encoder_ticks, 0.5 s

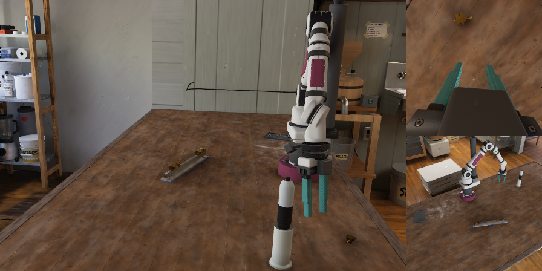R joints -82 37 109 4 32 -62, 36 410 54, -8 12 -99, 81 58 0, 44. Camera 251 1308 470, 8 -96 -25, -100 -9 2
1116,2471,3290,2089,2412,1340,44

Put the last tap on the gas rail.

1036,2557,3163,2114,2460,1224,44
